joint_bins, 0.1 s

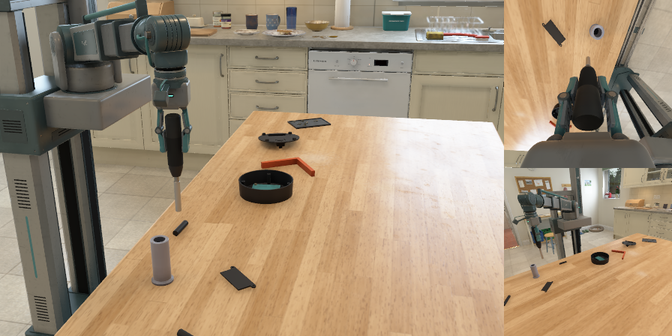R joints 45 99 92 91 0 -99 32, 496 -453 288, 0 0 -100, -98 -21 0, 33. Torso joints 685. Base. Camera 947 -1537 674, -24 90 -36, 97 25 -2

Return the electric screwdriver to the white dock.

131 126 129 129 128 132 125 62 128 128 128 128
